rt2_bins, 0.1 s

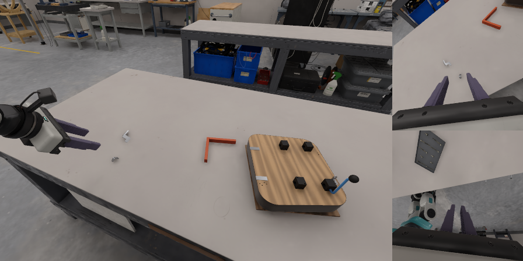R 110 -659 213, -36 34 -87, -68 -73 0, 18. L 536 350 187, 58 -16 -80, -61 -74 -28, 57. Base. Camera 154 3 562, 76 2 -66, 3 -100 0

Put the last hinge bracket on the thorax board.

0 128 128 128 128 128 128 220 132 130 114 116 123 124 128 128 128 128
